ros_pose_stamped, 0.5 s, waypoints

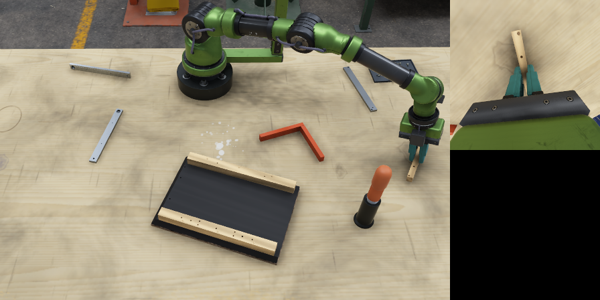R 320 565 25, 10 18 -98, 48 85 21, 13. Camera 1101 52 983, -64 1 -77, 1 100 0
pose: {position: {x: 0.3204, y: 0.5652, z: 0.0248}, orientation: {x: 0.251, y: 0.962, z: 0.101, w: 0.026}}
gripper: {position: 0.0133}

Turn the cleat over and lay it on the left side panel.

pose: {position: {x: 0.2699, y: 0.5168, z: 0.0387}, orientation: {x: 0.003, y: 0.999, z: 0.042, w: 0.002}}
gripper: {position: 0.0000}
